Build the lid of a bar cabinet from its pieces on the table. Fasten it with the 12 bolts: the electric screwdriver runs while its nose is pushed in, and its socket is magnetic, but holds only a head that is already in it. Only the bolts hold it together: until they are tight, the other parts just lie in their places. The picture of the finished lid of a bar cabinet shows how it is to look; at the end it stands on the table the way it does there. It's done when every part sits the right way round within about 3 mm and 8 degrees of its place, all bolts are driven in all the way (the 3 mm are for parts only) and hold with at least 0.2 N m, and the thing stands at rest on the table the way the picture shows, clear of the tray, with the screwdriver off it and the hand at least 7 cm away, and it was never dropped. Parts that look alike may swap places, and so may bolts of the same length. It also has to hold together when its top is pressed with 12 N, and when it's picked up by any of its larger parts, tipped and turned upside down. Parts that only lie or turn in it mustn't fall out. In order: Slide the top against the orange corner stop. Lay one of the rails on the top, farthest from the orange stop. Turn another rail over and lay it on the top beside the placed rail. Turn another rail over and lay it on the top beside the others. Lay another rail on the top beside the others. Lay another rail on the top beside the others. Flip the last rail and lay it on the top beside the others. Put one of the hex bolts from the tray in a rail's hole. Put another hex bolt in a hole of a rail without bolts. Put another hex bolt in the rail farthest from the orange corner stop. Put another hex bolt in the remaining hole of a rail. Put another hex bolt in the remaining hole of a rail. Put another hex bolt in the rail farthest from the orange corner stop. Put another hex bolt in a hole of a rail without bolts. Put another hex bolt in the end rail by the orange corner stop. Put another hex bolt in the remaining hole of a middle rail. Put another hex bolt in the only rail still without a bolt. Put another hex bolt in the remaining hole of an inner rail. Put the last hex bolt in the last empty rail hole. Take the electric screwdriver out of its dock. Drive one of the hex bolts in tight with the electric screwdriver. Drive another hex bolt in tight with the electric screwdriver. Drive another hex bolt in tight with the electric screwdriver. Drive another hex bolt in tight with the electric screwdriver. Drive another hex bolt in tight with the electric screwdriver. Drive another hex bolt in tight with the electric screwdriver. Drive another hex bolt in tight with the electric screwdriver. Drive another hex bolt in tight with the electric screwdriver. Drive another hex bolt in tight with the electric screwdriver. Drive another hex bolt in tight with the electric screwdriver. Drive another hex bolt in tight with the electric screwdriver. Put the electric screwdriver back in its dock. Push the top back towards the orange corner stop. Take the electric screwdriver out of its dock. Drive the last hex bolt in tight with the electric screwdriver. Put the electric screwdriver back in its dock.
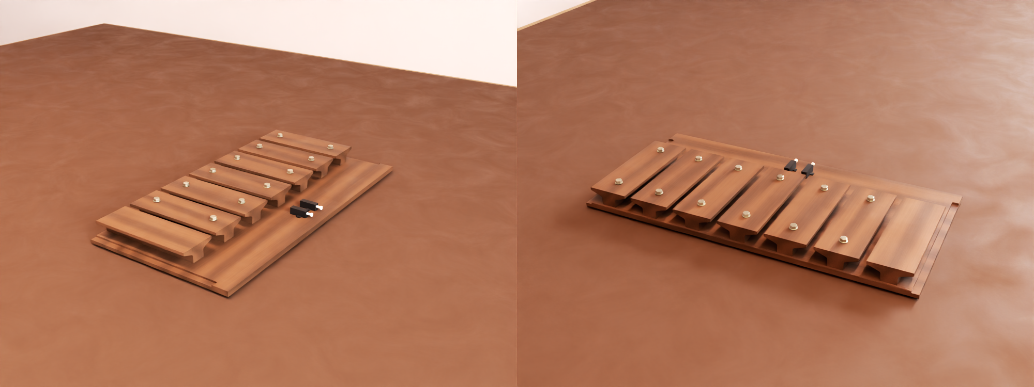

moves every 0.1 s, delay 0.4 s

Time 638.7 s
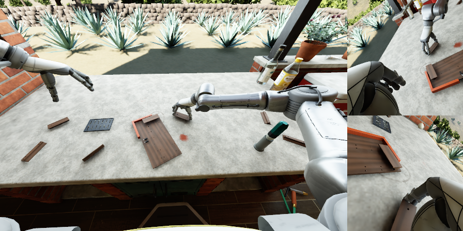C546 R512633380498600501412498547099t509494634i526609636m507608636r489547560e608560323 L399567346500600500427500432104t509510633i525388635m506387635r489387632e346532252

Rt496515502
Rt496515502
Rt496515502
Rt496515502
